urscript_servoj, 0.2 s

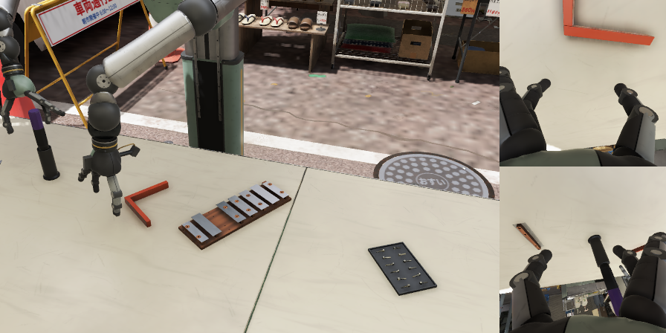R joints 69 85 -93 110 -40 2 -4, 482 -378 117, 34 36 -87, -47 87 18, 97, tips 0 -60 146, 23 99 133, 0 56 147, -23 103 129. L joints 85 -6 -123 40 -55 18 22, 684 5 67, 12 -9 -99, 55 83 -1, 102, tips 0 61 145, 23 -102 129, 0 -59 147, -23 -102 129. Torso joints 768. Base. Camera 1494 639 808, -80 -24 -56, -29 96 1
servoj([1.1978, 1.4792, -1.6200, 1.9242, -0.7063, 0.0425, -0.0705]) # right
rq_move(58) # right
set_thumb([0.000, -0.060, 0.146]) # right
set_index([0.023, 0.099, 0.133]) # right
set_middle([0.000, 0.056, 0.147]) # right
set_ring([-0.023, 0.103, 0.129]) # right
servoj([1.4812, -0.1038, -2.1540, 0.6907, -0.9512, 0.3214, 0.3791]) # left
rq_move(49) # left
set_thumb([0.000, 0.061, 0.145]) # left
set_index([0.023, -0.102, 0.129]) # left
set_middle([0.000, -0.059, 0.147]) # left
set_ring([-0.023, -0.102, 0.129]) # left
set_torso([0.768])
set_base([0.000, 0.000, 0.0000])

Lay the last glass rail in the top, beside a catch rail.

servoj([1.2650, 1.2927, -1.5869, 1.6914, -0.9694, 0.0377, -0.0770]) # right
rq_move(89) # right
set_thumb([0.000, -0.054, 0.146]) # right
set_index([0.023, 0.103, 0.129]) # right
set_middle([0.000, 0.045, 0.147]) # right
servoj([1.4819, -0.1019, -2.1525, 0.6935, -0.9513, 0.3202, 0.3795]) # left
rq_move(48) # left
set_middle([0.000, -0.060, 0.147]) # left
set_base([0.000, 0.000, -0.0001])
